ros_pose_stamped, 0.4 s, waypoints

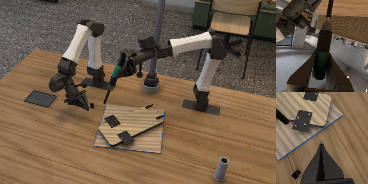R 356 -220 89, 30 59 -75, 94 -29 15, 1. L 283 -92 277, 66 -72 -23, 72 69 -9, 30. Camera 1355 363 1150, -73 -24 -64, -32 95 1
right_pose: {position: {x: 0.3558, y: -0.2196, z: 0.0893}, orientation: {x: -0.735, y: -0.577, z: -0.324, w: 0.149}}
right_gripper: {position: 0.0015}
left_pose: {position: {x: 0.2828, y: -0.0919, z: 0.2765}, orientation: {x: 0.282, y: 0.731, z: -0.275, w: 0.556}}
left_gripper: {position: 0.0298}

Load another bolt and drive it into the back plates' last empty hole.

right_pose: {position: {x: 0.3252, y: -0.1692, z: 0.1022}, orientation: {x: -0.658, y: -0.621, z: -0.376, w: 0.202}}
right_gripper: {position: 0.0000}
left_pose: {position: {x: 0.2828, y: -0.0919, z: 0.2766}, orientation: {x: 0.282, y: 0.731, z: -0.276, w: 0.557}}
left_gripper: {position: 0.0198}
